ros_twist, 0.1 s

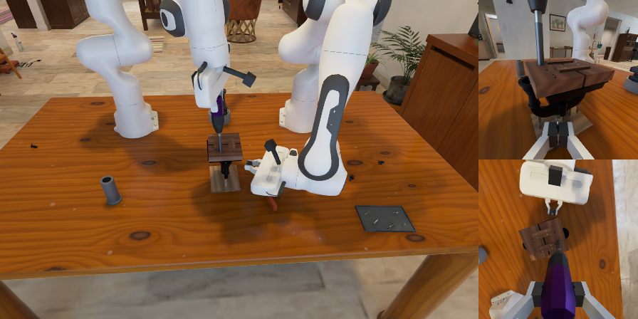R 434 -4 313, 2 9 -100, 96 -27 0, 32. L 442 91 96, -41 -91 -6, -91 41 3, 2. Camera 1118 3 669, -78 6 -63, 7 100 1

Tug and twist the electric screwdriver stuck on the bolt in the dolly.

right_twist: {linear: {x: 0.000, y: 0.000, z: 0.000}, angular: {x: 0.00, y: 0.00, z: 0.00}}
right_gripper: {position: 0.024}
left_twist: {linear: {x: 0.000, y: 0.000, z: 0.000}, angular: {x: 0.00, y: 0.00, z: 0.00}}
left_gripper: {position: 0.000}
